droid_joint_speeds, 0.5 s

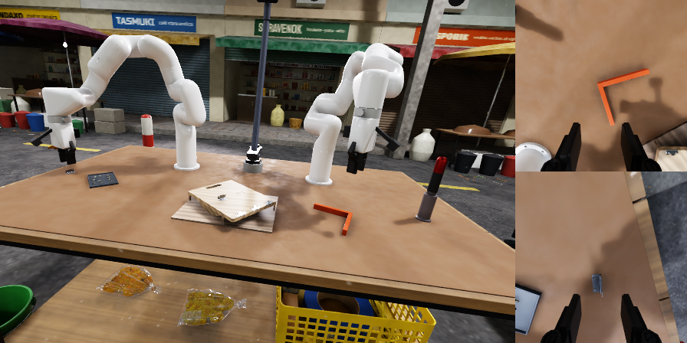R joints -36 19 -27 124 13 40 -49, 291 -760 68, -1 0 -100, -37 -93 0, 46. L joints 45 -34 -49 144 -28 63 67, 401 382 190, 0 0 -100, 79 -61 0, 46. Camera 1171 141 391, -94 -9 -32, -12 99 7

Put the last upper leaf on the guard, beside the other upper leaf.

[-0.18, -0.05, 0.19, 0.04, -0.09, -0.03, -1.07, 0.48, 0.00, 0.00, 0.00, 0.00, 0.00, 0.00, 0.00, 0.48]
